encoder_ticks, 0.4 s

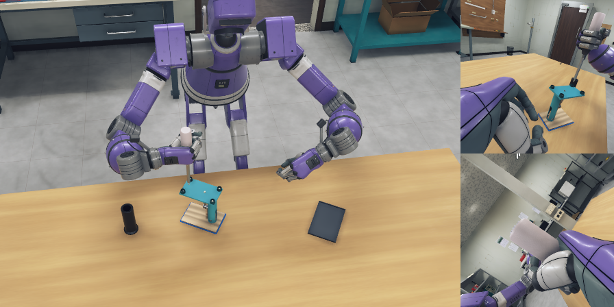R joints 69 37 -14 87 136 -89 28, 446 -138 343, -75 66 4, 66 75 3, 0, tips 35 63 103, 20 37 69, 5 36 68, -9 33 63. L joints 69 44 -26 95 105 -76 1, 490 119 191, -42 -59 -69, -75 65 -9, 2, tips 18 -34 106, 18 -59 108, 6 -43 74, -10 -40 66. Torso joints 379. Base. Camera 1502 -246 1362, -68 13 -72, 17 99 3
2838,2465,1886,3036,3593,1030,2365,0,35,63,103,20,37,69,5,36,68,-9,33,63,2829,2544,1752,3130,3238,1182,2065,2,18,-34,106,18,-59,108,6,-43,74,-10,-40,66,379,0,0,2048

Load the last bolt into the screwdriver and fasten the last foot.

2828,2478,1898,3000,3595,991,2332,0,34,65,102,21,46,57,5,45,57,-9,42,55,2828,2544,1753,3129,3239,1182,2065,3,18,-34,106,18,-59,107,6,-43,73,-10,-40,65,379,0,0,2048
